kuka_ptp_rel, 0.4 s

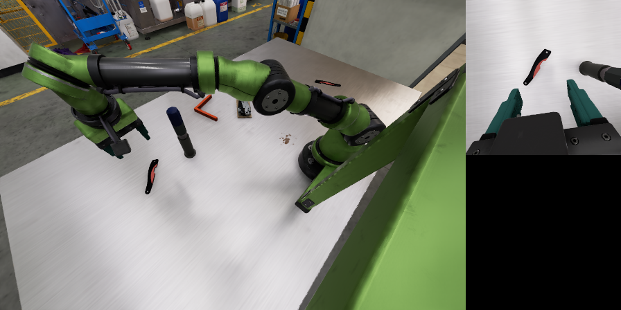R joints -54 58 0 27 -44 105 16, 396 470 199, 24 0 -97, 7 -100 2, 70. Camera 29 451 532, 38 -38 -84, -70 -71 0

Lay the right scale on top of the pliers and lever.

PTP_REL {A1 -1.12, A2 3.82, A3 1.14, A4 7.96, A5 3.79, A6 -15.22, A7 14.13}
